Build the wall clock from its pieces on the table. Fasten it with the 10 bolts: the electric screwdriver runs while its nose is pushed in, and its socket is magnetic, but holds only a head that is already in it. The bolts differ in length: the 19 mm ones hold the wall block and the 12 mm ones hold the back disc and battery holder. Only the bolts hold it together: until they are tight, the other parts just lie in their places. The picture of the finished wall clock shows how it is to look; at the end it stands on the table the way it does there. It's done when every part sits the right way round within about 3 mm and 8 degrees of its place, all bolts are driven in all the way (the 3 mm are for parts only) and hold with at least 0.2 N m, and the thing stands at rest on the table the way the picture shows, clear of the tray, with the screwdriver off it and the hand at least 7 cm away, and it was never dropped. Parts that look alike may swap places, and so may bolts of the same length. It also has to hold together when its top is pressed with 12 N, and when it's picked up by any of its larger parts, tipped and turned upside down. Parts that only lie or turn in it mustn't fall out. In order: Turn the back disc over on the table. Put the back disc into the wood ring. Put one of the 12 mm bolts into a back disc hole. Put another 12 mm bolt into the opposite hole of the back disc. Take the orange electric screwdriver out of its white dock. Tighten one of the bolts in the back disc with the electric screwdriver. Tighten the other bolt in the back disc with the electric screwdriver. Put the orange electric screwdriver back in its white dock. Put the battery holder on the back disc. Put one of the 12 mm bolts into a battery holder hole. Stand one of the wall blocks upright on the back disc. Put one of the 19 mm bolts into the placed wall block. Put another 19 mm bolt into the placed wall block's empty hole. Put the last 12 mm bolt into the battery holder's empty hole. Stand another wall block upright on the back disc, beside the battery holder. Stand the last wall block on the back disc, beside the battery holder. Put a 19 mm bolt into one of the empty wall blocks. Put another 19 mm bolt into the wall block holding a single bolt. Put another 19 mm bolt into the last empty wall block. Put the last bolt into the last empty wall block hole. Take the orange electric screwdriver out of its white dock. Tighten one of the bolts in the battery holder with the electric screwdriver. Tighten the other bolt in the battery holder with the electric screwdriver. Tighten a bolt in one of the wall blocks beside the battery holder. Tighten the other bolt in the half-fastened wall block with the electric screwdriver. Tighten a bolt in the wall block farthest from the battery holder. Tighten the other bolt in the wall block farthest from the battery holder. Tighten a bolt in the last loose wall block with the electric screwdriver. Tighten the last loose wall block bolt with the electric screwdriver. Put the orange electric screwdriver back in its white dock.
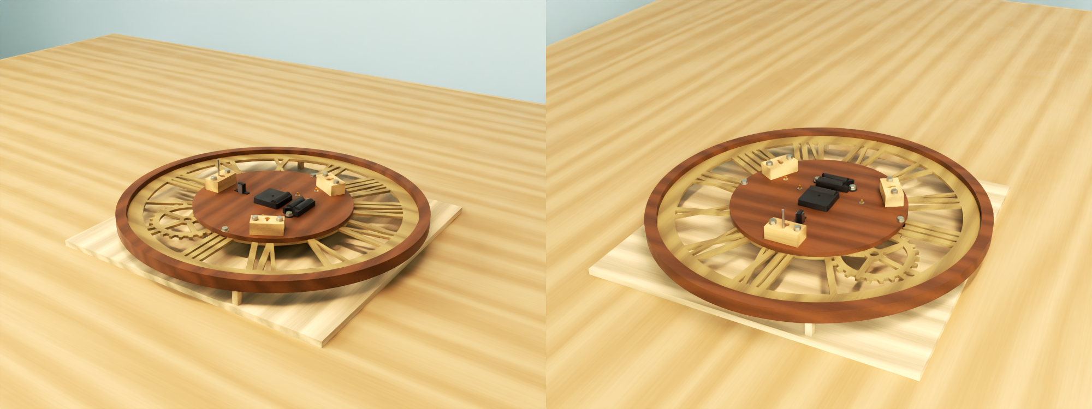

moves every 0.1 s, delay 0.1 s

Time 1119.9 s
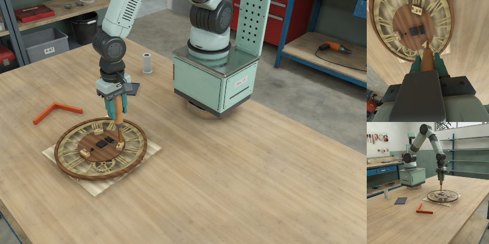C538 R453657461500600500569500573034e491532490

hold
R500504500
hold
hold
hold
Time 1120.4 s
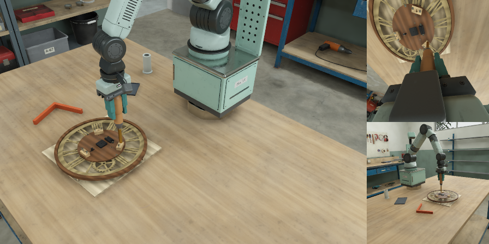C538 R453657461500600500569500573034e491533490

hold
R501504500
hold
hold
hold
